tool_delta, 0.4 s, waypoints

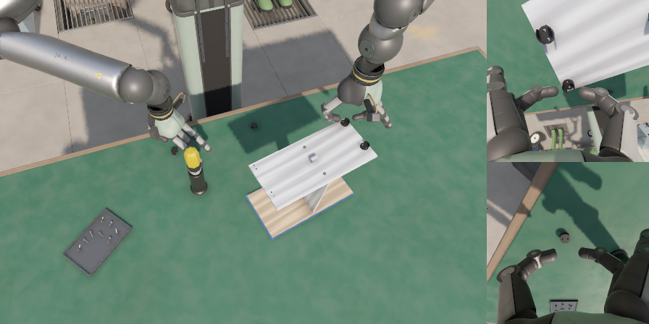R -183 825 518, 3 100 -1, 90 -3 -43, 30, tips 0 -25 129, 23 102 129, 0 23 130, -23 103 129. L 260 666 492, 1 100 -2, -100 1 -6, 28, tips 0 25 130, 23 -96 135, 0 -21 130, -23 -93 137. Base. Camera 1634, 2 87 49, 100 -2 0

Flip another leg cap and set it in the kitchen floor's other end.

R500500500500500500499t500499500i500500500m500500500r500500500 L500500488500500500499t500499499i500494495m500499501r500492493 B500500500
